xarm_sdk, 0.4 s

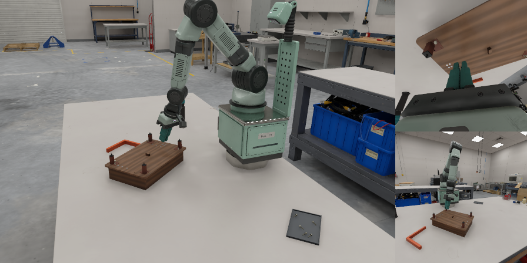R 368 -100 123, 22 -27 -94, 87 49 6, 6. Camera 673 1123 659, -33 -87 -37, -94 35 1
arm.set_servo_cartesian([367.6, -99.5, 123.3, 176.1, 19.8, 118.1])
arm.set_gripper_position(55)

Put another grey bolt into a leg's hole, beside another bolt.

arm.set_servo_cartesian([375.6, -167.2, 120.3, 179.4, 18.6, 123.9])
arm.set_gripper_position(1)
